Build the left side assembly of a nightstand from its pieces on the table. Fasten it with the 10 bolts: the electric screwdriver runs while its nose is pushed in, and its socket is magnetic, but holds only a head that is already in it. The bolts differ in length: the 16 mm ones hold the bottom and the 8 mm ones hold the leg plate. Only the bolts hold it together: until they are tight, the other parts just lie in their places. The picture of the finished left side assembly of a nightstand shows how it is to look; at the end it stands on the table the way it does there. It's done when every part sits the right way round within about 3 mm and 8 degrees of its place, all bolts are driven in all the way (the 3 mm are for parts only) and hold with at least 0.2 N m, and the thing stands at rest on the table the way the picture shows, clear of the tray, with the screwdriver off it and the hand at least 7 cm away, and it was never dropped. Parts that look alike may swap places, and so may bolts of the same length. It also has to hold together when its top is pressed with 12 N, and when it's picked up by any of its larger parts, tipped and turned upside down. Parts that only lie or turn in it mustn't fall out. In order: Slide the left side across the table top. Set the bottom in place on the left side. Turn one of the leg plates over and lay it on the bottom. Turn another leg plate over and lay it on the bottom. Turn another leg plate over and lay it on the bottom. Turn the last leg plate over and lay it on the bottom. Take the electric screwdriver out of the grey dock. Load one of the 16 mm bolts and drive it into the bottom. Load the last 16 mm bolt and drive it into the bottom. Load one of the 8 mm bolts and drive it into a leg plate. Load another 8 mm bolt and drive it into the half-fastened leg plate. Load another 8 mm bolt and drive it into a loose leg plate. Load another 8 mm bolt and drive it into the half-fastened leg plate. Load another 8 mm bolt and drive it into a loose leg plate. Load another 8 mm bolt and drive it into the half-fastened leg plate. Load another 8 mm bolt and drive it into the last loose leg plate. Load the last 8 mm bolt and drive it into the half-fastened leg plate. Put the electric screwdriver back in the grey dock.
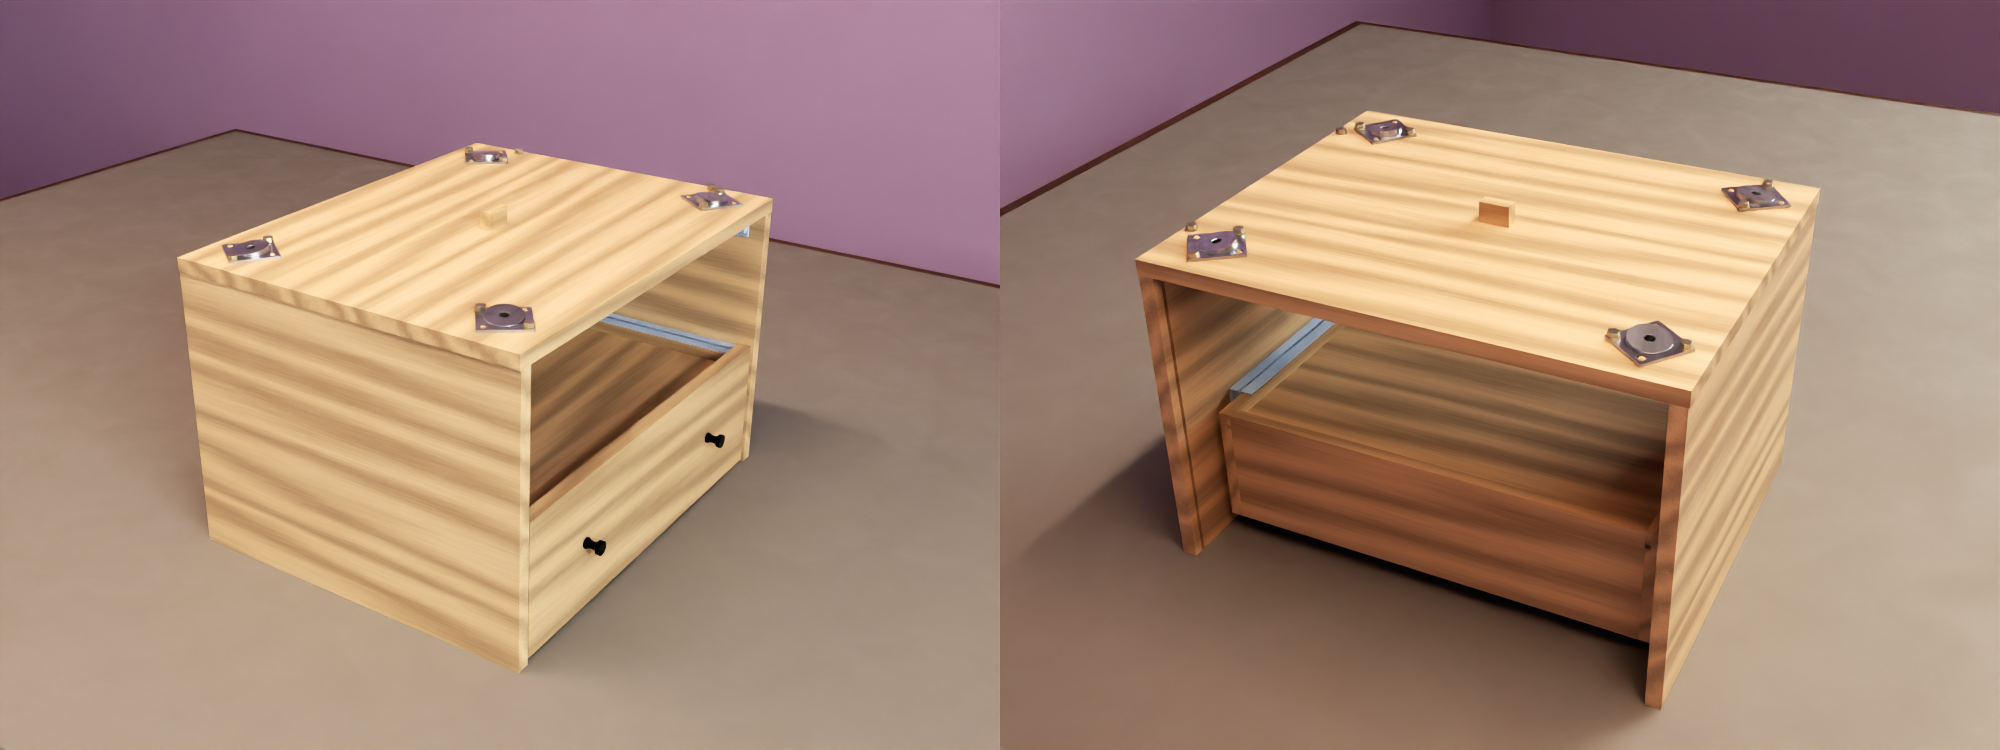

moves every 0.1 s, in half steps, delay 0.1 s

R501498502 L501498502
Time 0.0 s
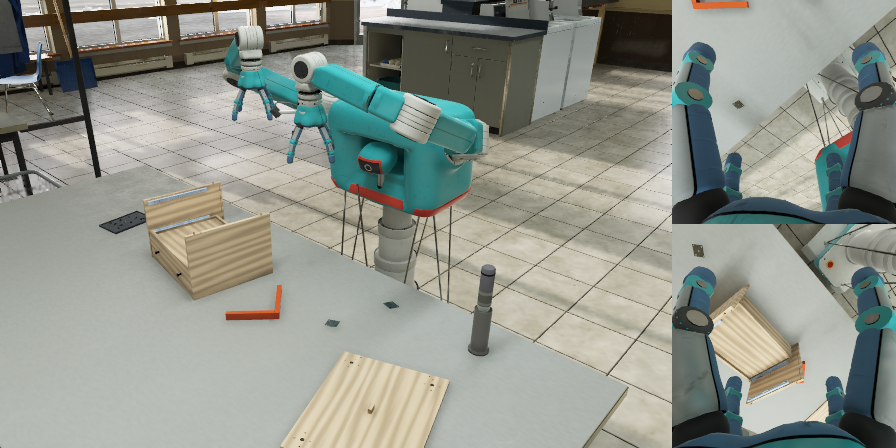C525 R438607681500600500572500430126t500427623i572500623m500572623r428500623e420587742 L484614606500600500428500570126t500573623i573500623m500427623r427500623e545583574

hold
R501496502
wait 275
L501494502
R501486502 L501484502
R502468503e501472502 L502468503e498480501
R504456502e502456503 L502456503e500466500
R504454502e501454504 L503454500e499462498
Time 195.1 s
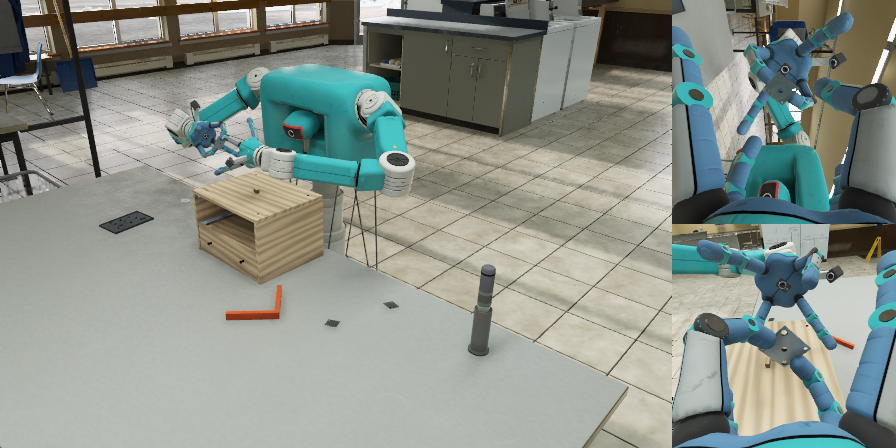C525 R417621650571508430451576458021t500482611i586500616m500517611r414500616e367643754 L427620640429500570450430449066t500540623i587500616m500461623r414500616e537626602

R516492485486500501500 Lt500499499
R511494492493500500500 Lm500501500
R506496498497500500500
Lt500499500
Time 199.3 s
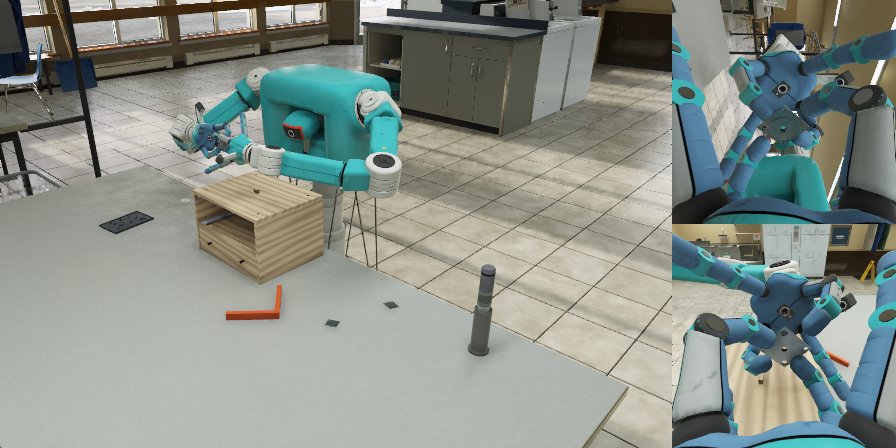C525 R420620646571500430451571450021t500482611i586500616m500517611r414500616e372647750 L419620647428499570450431448039t500526611i593500612m500474612r404500608e529627602

Li503500497
hold
hold
hold
hold
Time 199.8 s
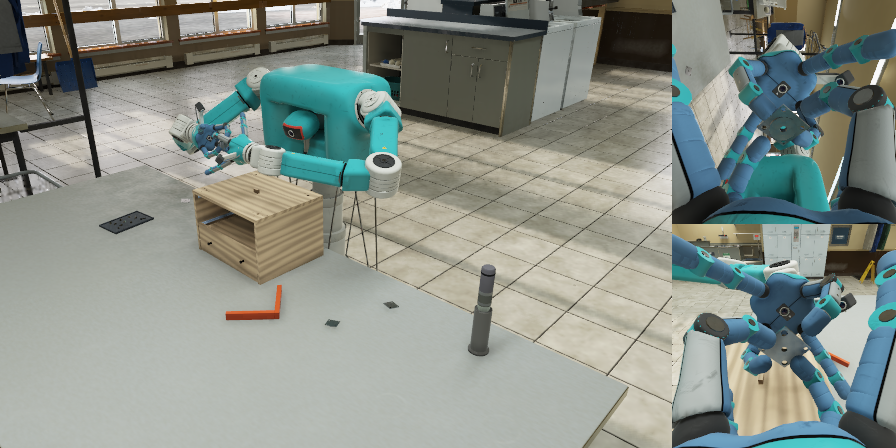C525 R420620646571500430451571450021t500482611i586500616m500517611r414500616e372647750 L419620647428499570450431448039t500526611i595500609m500474612r404500608e529627602

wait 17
Lt500497500m500503500
Lt500494500m500506500
hold
Lt500496500m500506500
Lt500497500m500506500
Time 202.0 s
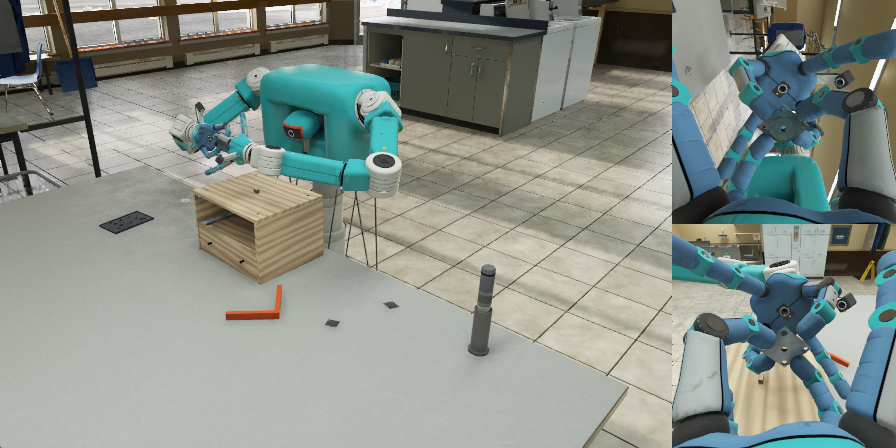C525 R420620646571500430451571450021t500482611i586500616m500517611r414500616e372647750 L419620647428499570450431448028t500521611i596500609m500479612r404500608e529627602

Lt500497500m500501500
Lt500501499m500502498
Lt500501499i498500502m500503498r501500501
R501496502 Li497500503r502500502
hold
Li497500502r502500502
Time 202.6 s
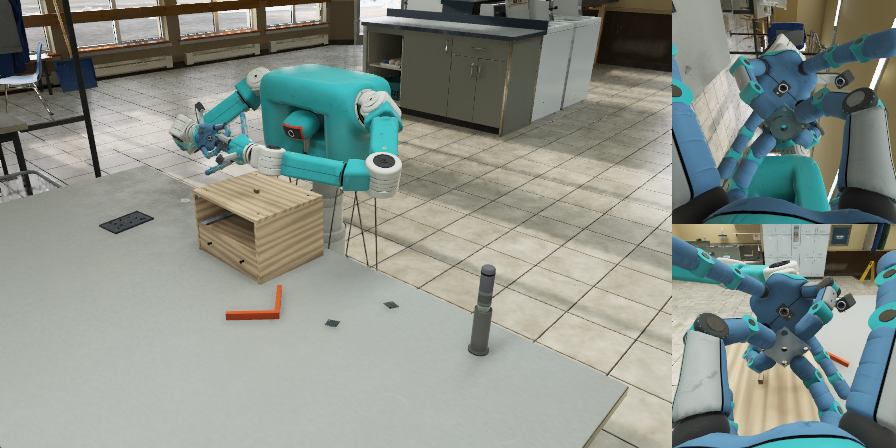C525 R420620646571500430451571450021t500482611i586500616m500517611r414500616e372647750 L419620647428499570450431448027t500521611i595500610m500481611r404500609e529627602

Li499500500
hold
Li499500501
Li499500501
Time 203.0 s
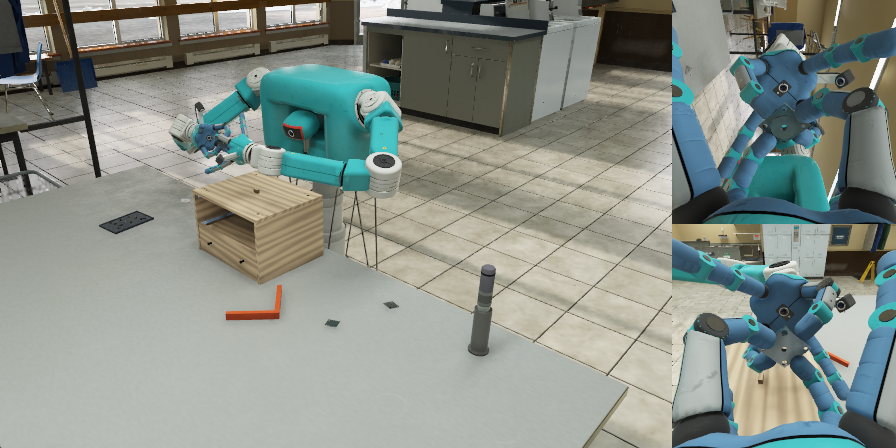C525 R420620646571500430451571450021t500482611i586500616m500517611r414500616e371647750 L419620647428499570450431448026t500521611i592500611m500481611r406500611e529627602

Lt500499499m500503498
Lt500497498i496500503m500505497r502500502
Li495500504m500506497r504500503
Li494500504r505500504
Li494500504r504500503
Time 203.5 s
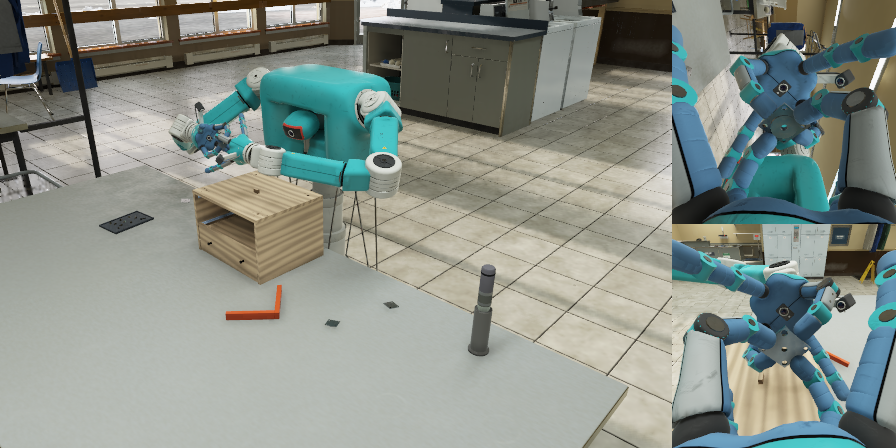C525 R420620646571500430451571450021t500482611i586500616m500517611r414500616e371647750 L419620647428499570450431448025t500520610i590500613m500482610r407500612e529627602

Li495500503r504500503
Li495500503
Li496500502r503500502
Li496500502
hold
Rt500499500i503500498m500501499r497500498 Lr501500501
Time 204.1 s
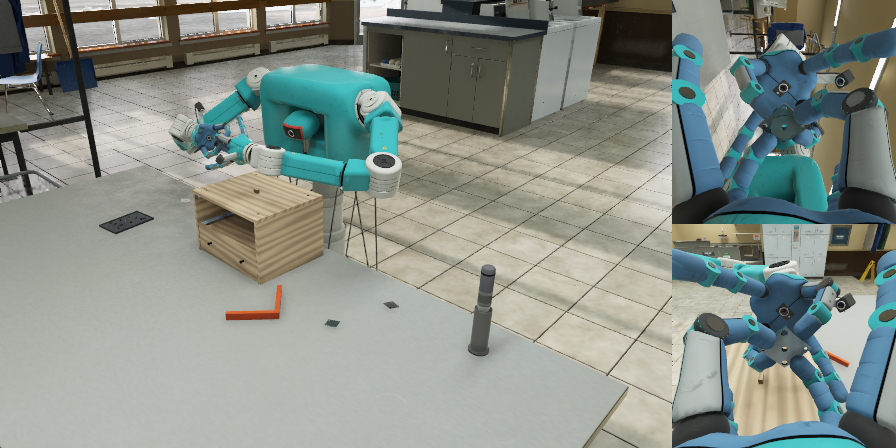C525 R420620646571500430451571450021t500482611i586500616m500517611r414500616e371647750 L419620647428499570450431448024t500520610i580500620m500482611r415500617e529627602

Rt500494501i507500495m500506500r493500495 Lr501500501
Rt500492501i508500494m500509501r492500494 Lr501500500
Ri507500495m500509501r493500495 Lr499500499
Ri505500496r495500496
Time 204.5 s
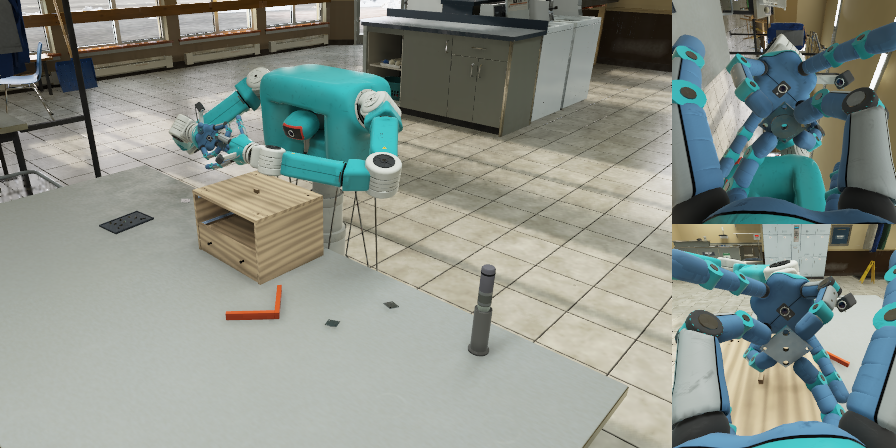C525 R420620646571500430451571450033t500476611i593500611m500523611r408500611e372647750 L419620647428499570450431448024t500520610i579500620m500482611r416500618e529627602

hold
Rm500501500
Rr498500498
hold
hold
hold
Rr498500498
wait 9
Lt500497499
hold
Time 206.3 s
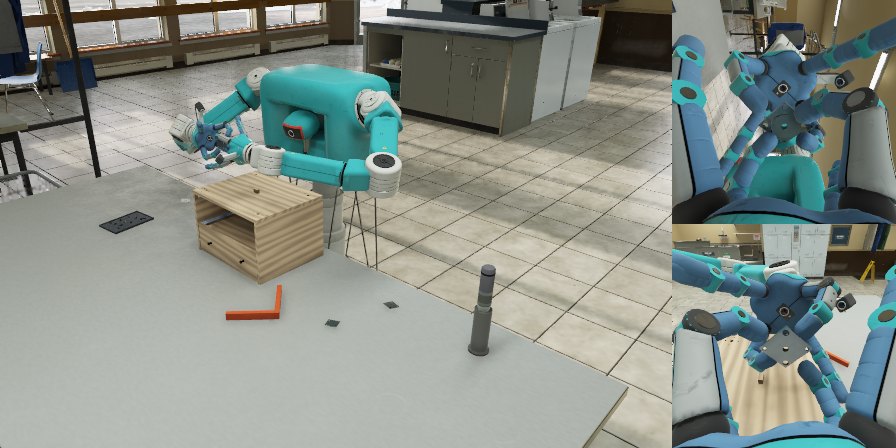C525 R420620646571500430451571450039t500474612i595500609m500526611r405500610e371647750 L419620647428499570450431448024t500520610i579500620m500482610r417500619e529627602

hold
hold
hold
R501496504 L503496500m500504498r496500497
R499496506 L506496498t500498499i501500499r495500497
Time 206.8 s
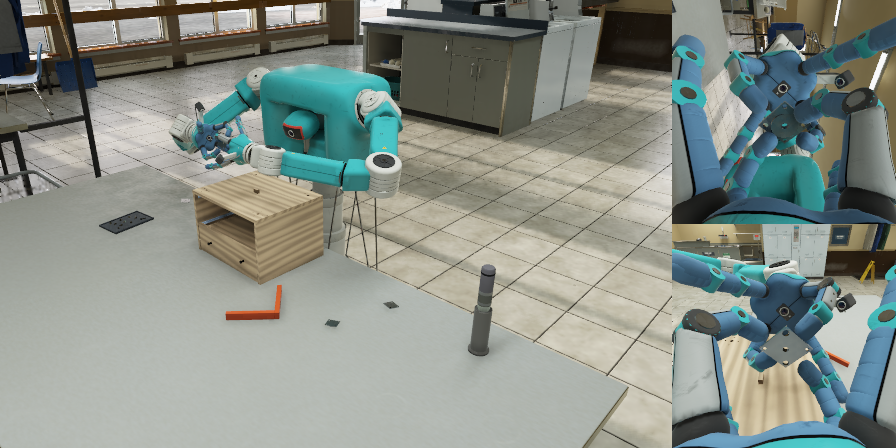C525 R420620646571500430451571450039t500474612i595500609m500526611r405500610e371647750 L419620647428499570450431448024t500520611i579500620m500482610r417500619e529627602

R493496510 L511498492i502500499m500503499
R483498520 L516498485i504500498r494500496
R471500534 L522498479499498498500
R457504550 L524500475495500496500i503500498
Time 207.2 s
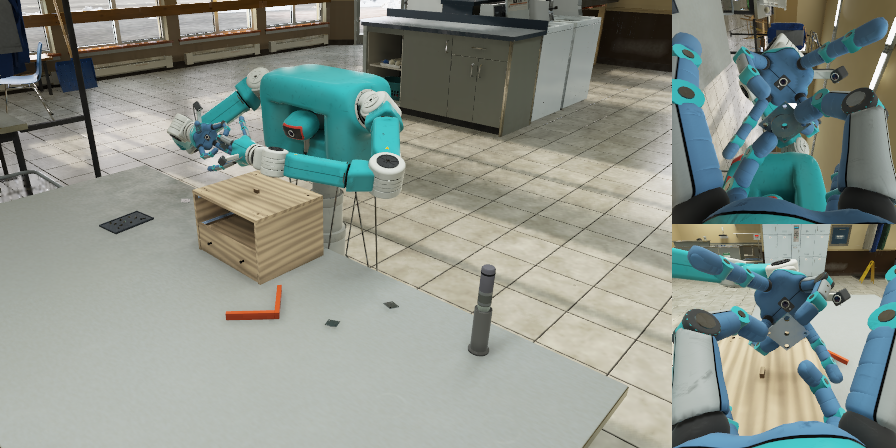C525 R418620648571500430451571450039t500474612i595500609m500526611r405500610e371647752 L421620645428499570450431448024t500520611i581500619m500482611r414500617e531627602

R448508561507500500500 L522500476492500493500r498500498
R443514570519500496500 L517500482490500490500i502500499
R444520575533502490500e468470584 L513498488489500488500i502500499m500502499
R448526577548504487500 L510498487488500487500r497500498e508454491
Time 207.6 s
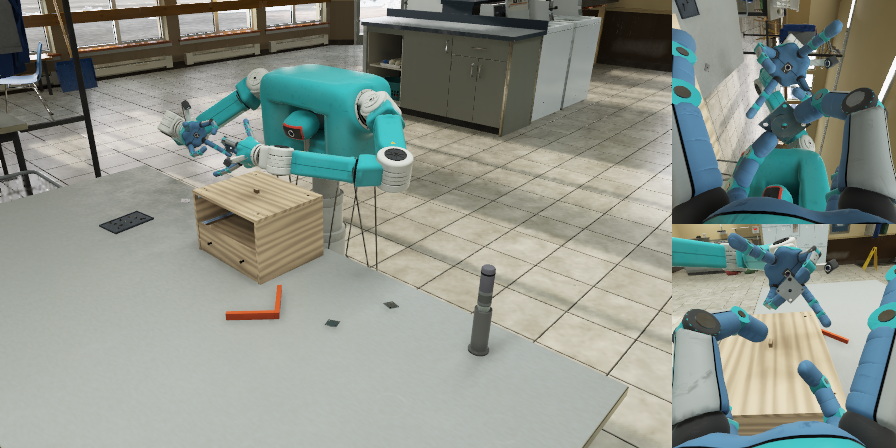C525 R406624663571505430452577458039t500474612i595500609m500526611r405500610e368648766 L426621639428508569446431452024t500520611i585500617m500482611r413500616e536623601

R454528575561508484500 L509498488488500487500
R457528570570512483500 L508498491488500487500
R459532568572518483500 L508500491488500487500i501500499
R460534567571522484500 L508500491488500487500
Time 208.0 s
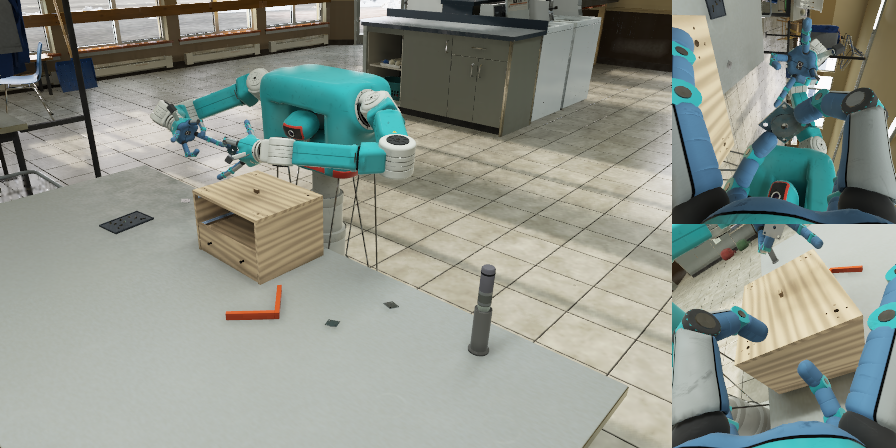C525 R395631679567530432461592502039t500474612i595500609m500526611r405500610e361634784 L427622637430521568439432458024t500520611i585500617m500482611r410500614e537614599

R463534568569526486500 L507500492488500487500
R465536566568532487500 L507498492486500488500
R465540566566536488500 L507498490486500488500
R466542565564540489500 L508500491488500487500
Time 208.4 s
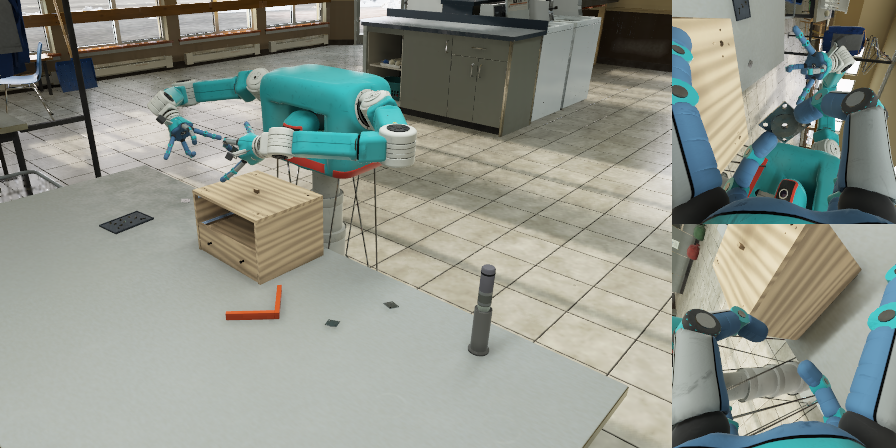C525 R386641694558556441478581555039t500474612i595500609m500526611r405500610e359617796 L429623635432534565433434465024t500520611i586500616m500482611r410500614e538606598

R466544565564542492500 L506498491488500487500
R468544564561546494500 L506498491488500487500
R470548563558550497500 L507500492488500487500
R471550562556554501500 L507500492488500487500
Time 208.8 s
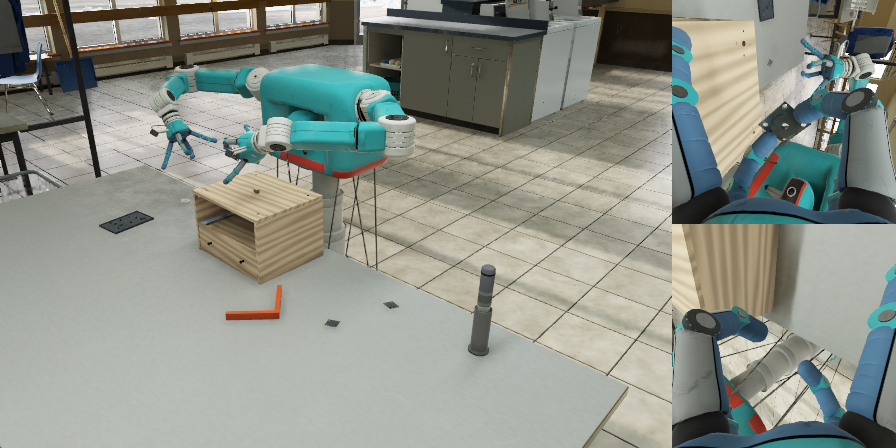C525 R379652708544577455507547588039t500474612i595500609m500526611r405500610e360606804 L430624632436547561427439471024t500520611i586500616m500482611r410500614e537600599

R476552561552556503500 L507500490488500487500
R476554558549558506500 L507500490488500487500
R478558557546562508500 L507500492486500488500
R479560556542564513500 L505500494486500488500
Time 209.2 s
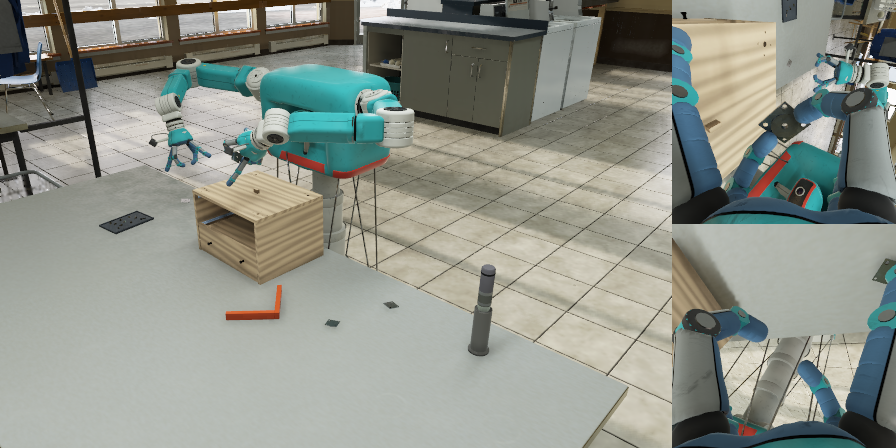C525 R373663720529591471540516590039t500474612i595500609m500526611r405500610e362601807 L431625630441557557422443475024t500520611i586500616m500482611r410500614e536595599

R481564552539562516500 L504500492488500487500
R482568546533560518500 L506502491488500487500
R484568539526552515500 L506500491488500487500
R488564531520542513500 L507500492488500487500
